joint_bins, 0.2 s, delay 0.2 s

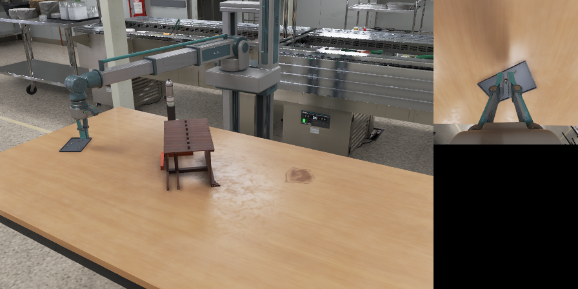R joints 10 90 262 262 0 -90 76, 1018 -177 59, 0 0 -100, 100 5 0, 6. Torso joints 555. Base. Camera 2161 1266 763, -76 -50 -40, -54 84 -3

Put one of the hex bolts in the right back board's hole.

115 131 125 125 111 127 90 1 128 128 128 128
